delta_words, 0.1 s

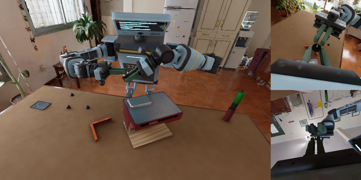R -50 270 569, 98 -9 -19, 20 0 98, 8. L -29 306 568, -81 57 -11, -12 1 99, 28. Base. Camera 649, 2 55 83, 100 -3 0

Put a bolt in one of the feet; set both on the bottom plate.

R down 4 close 8 L right 0 close 28
